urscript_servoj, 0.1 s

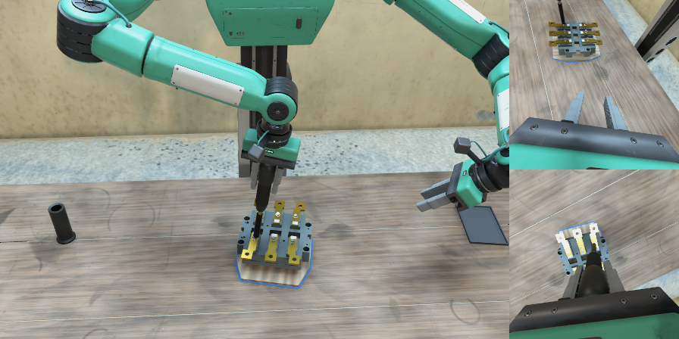R joints 87 18 -108 99 -95 78 -83, 519 -35 245, -4 -11 -99, -26 -96 12, 35. L joints 45 51 -54 79 -72 91 -101, 545 315 210, -35 -60 -72, -87 49 1, 36. Torso joints 798. Camera 1298 -93 864, -80 4 -60, 5 100 0
servoj([1.5236, 0.3176, -1.8903, 1.7303, -1.6536, 1.3634, -1.4428]) # right
rq_move(173) # right
servoj([0.7774, 0.8891, -0.9440, 1.3707, -1.2638, 1.5941, -1.7658]) # left
rq_move(172) # left
set_torso([0.798])

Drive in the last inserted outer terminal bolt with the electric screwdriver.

servoj([1.5215, 0.3183, -1.8920, 1.7284, -1.6557, 1.3614, -1.4446]) # right
rq_move(254) # right
servoj([0.7774, 0.8886, -0.9439, 1.3698, -1.2640, 1.5937, -1.7668]) # left
